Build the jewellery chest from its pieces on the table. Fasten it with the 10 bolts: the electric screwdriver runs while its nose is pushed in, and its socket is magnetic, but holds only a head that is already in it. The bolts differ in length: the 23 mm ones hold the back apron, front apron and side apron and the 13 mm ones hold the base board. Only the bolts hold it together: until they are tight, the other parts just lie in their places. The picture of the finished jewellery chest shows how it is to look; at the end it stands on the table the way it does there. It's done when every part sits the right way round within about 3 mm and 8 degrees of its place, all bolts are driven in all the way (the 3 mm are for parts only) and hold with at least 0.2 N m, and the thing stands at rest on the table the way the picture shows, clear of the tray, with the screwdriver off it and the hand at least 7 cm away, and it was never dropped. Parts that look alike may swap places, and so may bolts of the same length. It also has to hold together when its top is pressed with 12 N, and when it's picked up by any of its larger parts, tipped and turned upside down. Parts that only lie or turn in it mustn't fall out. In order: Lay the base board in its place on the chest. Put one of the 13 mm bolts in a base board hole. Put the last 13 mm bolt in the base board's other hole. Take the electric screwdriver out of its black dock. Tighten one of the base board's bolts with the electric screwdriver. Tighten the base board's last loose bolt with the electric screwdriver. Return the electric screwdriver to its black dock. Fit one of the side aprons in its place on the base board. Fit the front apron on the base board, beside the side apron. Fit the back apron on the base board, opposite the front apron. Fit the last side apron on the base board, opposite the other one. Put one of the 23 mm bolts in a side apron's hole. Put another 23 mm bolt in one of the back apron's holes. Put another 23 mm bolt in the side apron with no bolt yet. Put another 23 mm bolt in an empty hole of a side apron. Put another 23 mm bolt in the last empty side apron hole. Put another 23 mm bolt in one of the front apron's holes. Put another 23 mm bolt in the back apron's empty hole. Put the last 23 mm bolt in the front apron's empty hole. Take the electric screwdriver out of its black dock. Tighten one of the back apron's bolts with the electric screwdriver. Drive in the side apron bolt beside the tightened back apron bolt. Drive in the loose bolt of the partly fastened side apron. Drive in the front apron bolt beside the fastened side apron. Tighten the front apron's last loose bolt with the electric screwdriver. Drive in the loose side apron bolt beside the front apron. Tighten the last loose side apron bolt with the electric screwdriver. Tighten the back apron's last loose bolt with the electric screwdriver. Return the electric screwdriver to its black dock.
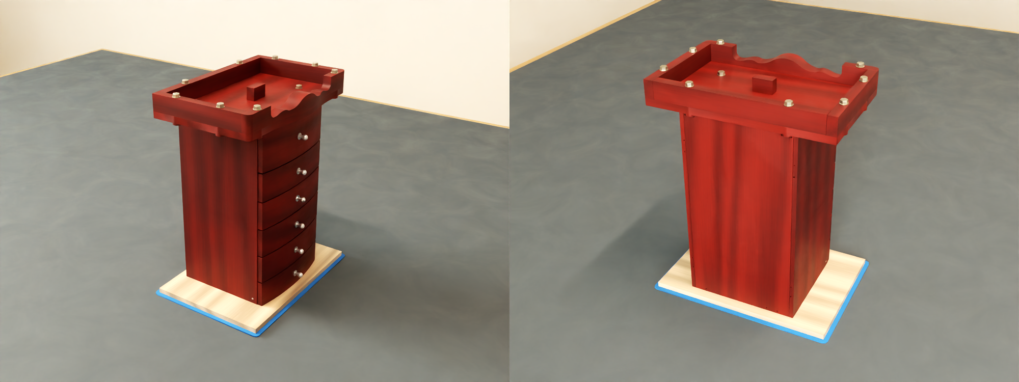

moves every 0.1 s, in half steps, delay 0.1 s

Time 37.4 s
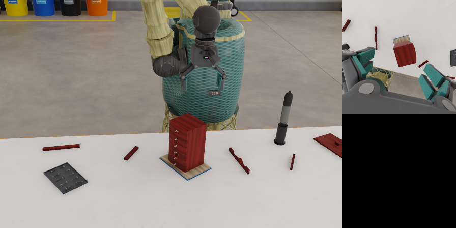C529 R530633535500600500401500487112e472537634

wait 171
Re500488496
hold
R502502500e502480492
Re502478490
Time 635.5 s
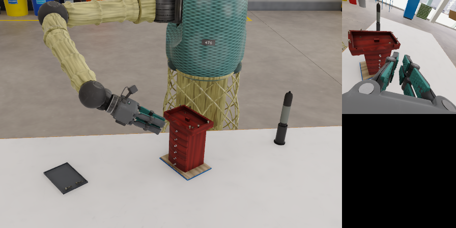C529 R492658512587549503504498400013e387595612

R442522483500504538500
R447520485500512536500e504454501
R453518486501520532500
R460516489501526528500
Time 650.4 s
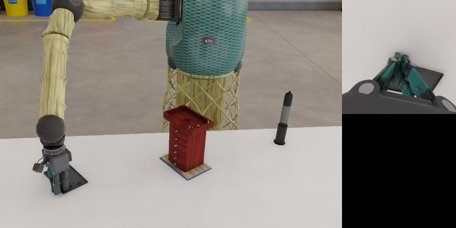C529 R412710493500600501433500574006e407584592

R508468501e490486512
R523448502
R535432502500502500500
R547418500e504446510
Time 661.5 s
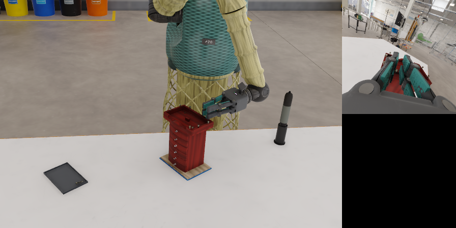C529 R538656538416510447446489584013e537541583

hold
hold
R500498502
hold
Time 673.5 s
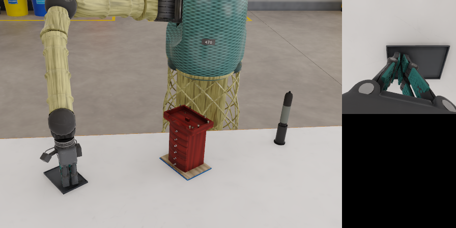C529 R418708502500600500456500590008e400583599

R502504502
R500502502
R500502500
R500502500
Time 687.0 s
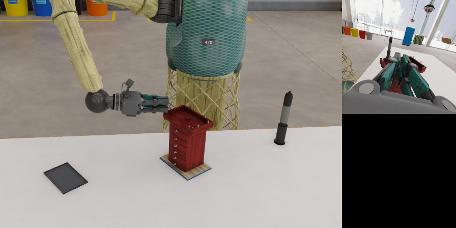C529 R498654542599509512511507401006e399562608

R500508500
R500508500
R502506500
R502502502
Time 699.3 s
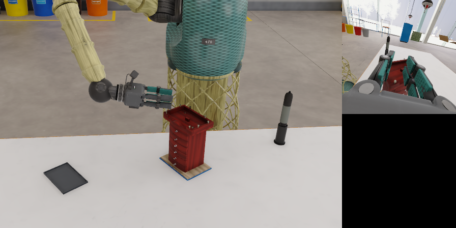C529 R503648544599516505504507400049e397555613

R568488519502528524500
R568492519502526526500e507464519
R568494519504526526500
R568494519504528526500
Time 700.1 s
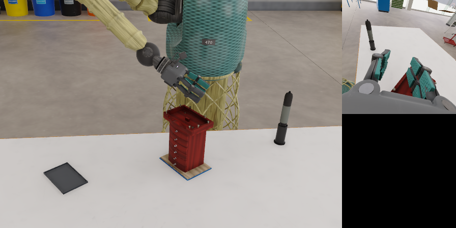C529 R532644552581550471463506407054e398548617

R564498518510526523500
R568498519510526521500
R570498518512526520500e575490426
R568500521514528520500
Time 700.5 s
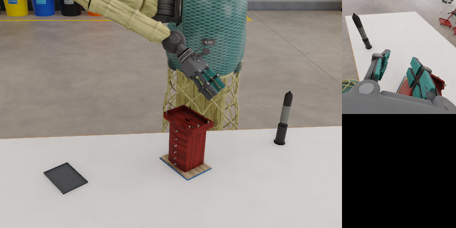C529 R546644556565565461445505417054e401560606

R568500521514528520500
R568502521516526520500
R568502521518526519500
R567502521517526517500
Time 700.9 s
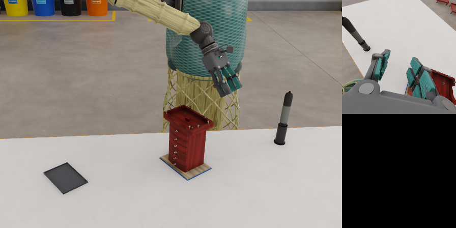C529 R560644561546578458429504430054e424551591

R567500521519526517500
R567500521521526515500
R567500523521526515500e617470472
R567500521521526515500
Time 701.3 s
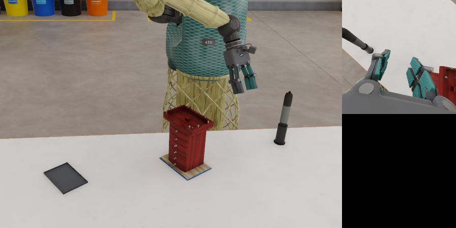C529 R575644565528589463416504446054e451540582

R567500521520526513500e604490478
R568500521522526510500
R567500521522526510500e590508483
R567500521524526510500
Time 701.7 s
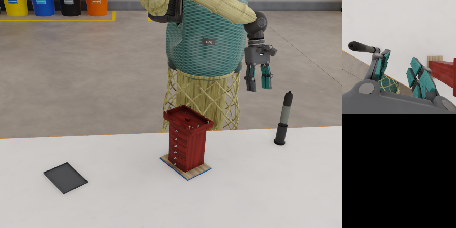C529 R589645570512596474407502464054e474538577

R569500523524526508500e580520482
R573498524523526506500
R575500524523524504500e577528487
R577502523519520503500
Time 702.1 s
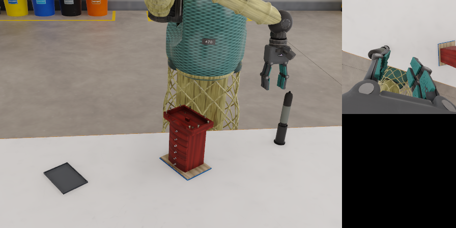C529 R604644575502599490401500484054e492541574

R572506520513514502500e568526492
R556510517
R537514514502502498500
R519510507
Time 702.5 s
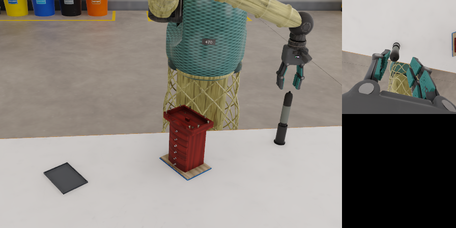C529 R619646579499600500400499495054e507546572

hold
hold
hold
hold
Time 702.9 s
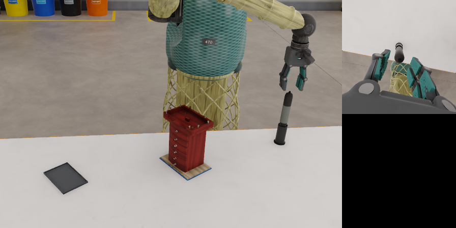C529 R622647580500600500400500495054e510547572

hold
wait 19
R500508500
R500524500e505516493
R500538500
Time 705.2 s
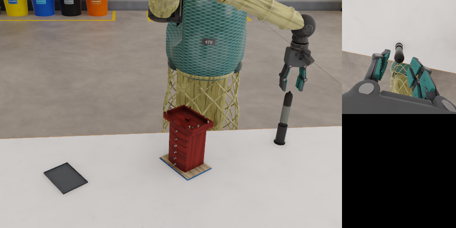C529 R622648580500600500400500495054e509547572

R498548500
R498550500e511526492
R500550502
R500548500
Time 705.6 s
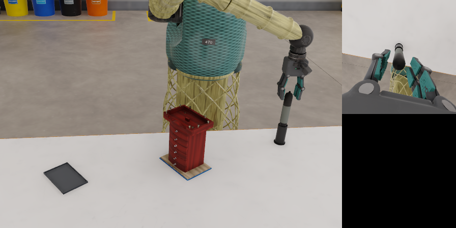C529 R621658580500600500400500495054e511552571

R500542500e511524492
R500534500
R500526498
R500516500
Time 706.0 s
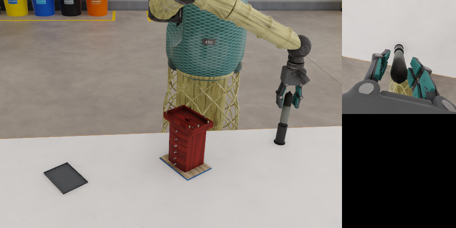C529 R621667580500600500400500495054e514557569

hold
R500502500
hold
hold
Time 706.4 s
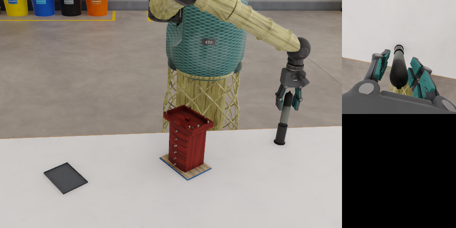C529 R621669579500600500400500495054e514558569

R500500502500500502460
R500498502500500502460
R500500500500500500460
R500500500500500500463
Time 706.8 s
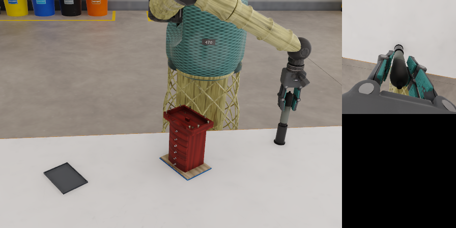C529 R622669580499600500400499495030e515558569

hold
hold
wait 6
R500496500
R500486500
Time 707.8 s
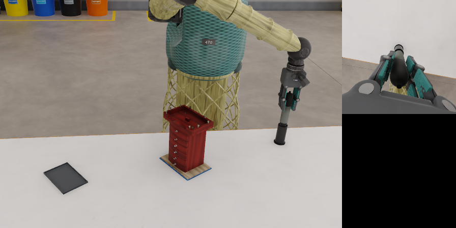C529 R622669580499600500400499495030e515558569

R500468500e488488502
R500446502
R500430502e481468509
R500414500
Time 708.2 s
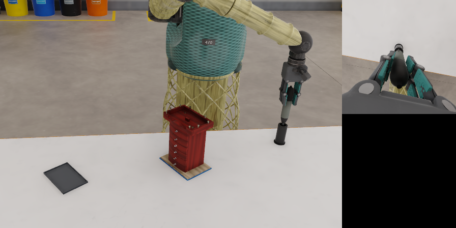C529 R622661580499600500400499495030e513555570

R498404498e476456514
R489398498
R474404492e454458516
R449420484
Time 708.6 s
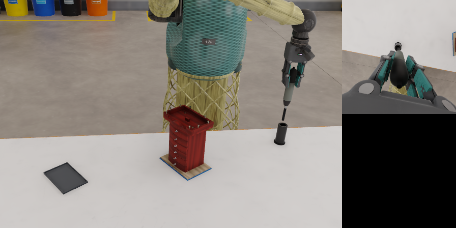C529 R620640579499600500400499495030e508545573

R423438479e412474509
R410454475
R404464474e400488509
R400470472
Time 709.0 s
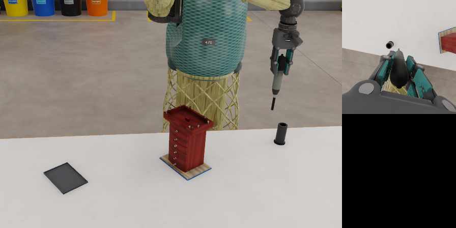C529 R603628575500600500400500495030e491539576

R400474470e397496514
R400476470
R402482470e402504519
R402482470
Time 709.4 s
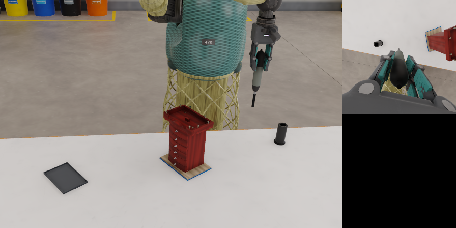C529 R582623568500600500400500495030e468537579

R400482470e403508527
R400482472
R400482470e406512534
R400480470
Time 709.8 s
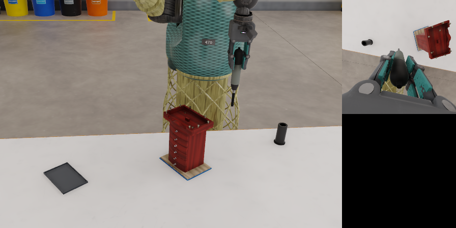C529 R561619562500600500400500495030e447539584

R400480470e411514539
R402480470
R406484471e423518537
R416488474
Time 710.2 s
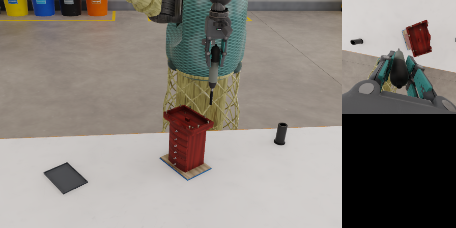C529 R539615556500600500400500495030e428541593

R432492479
R449494484
R464496490e472512515
R479500494
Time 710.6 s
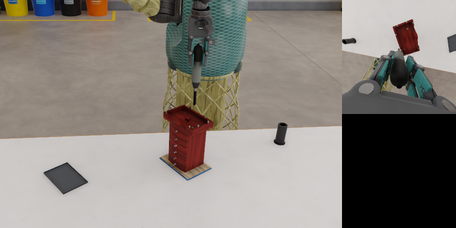C529 R525614552500600500400500495030e417544600

R489504496
hold
R500500502
hold
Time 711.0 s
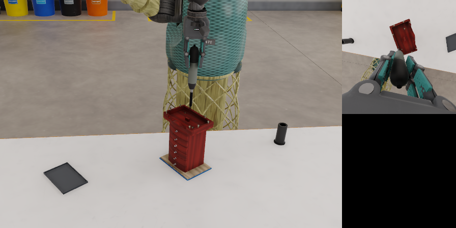C529 R523615551499600500400499495030e414546601

hold
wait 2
R502496500
hold
hold
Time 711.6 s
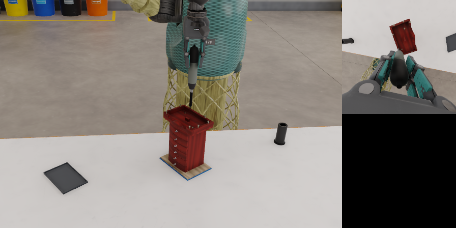C529 R523615551499600500400499495030e414546601

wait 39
R500498502
R501502506
R500504510
R500502510498500498500
R499500508
